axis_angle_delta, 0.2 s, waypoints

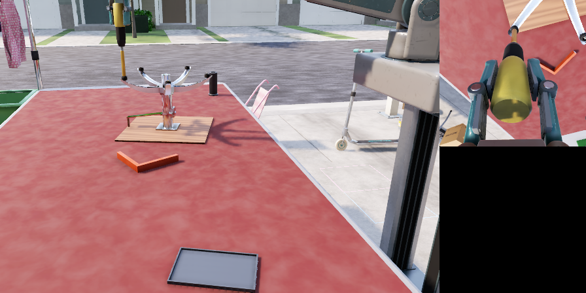R 829 -368 380, 2 -2 -100, -87 49 -2, 34. Base. Camera 782 954 456, -19 -91 -36, -98 20 0

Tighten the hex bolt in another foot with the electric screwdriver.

position: 0.2 -0.1 -0.1; rotation: 0.01 0.03 1.00 15.0; gripper: 2.0
base: 0.0 0.0 0.0
